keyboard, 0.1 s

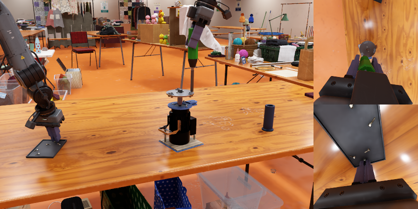R -394 457 1089, 7 95 32, -98 1 19, 5. L 117 100 1056, -34 94 -3, -9 0 100, 37. Base. Camera 1236, 0 29 96, 100 1 0

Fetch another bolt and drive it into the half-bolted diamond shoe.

R> z10 L> r1 x37
